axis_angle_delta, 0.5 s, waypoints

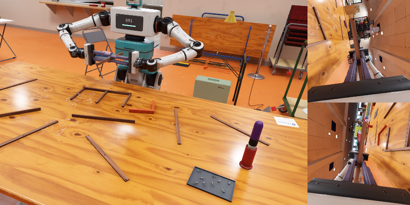R 404 -8 191, 0 100 0, 0 0 -100, 27. L 403 16 190, 0 -100 0, 0 0 100, 15. Base. Camera 1592 690 570, -85 -28 -44, -34 94 7

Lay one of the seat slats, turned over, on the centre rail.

right position: -0.1 0.3 0.0; rotation: -0.11 -0.02 0.99 0.3; gripper: 0.0
left position: 0.0 -0.2 0.1; rotation: -0.34 0.00 -0.94 0.2; gripper: 0.0
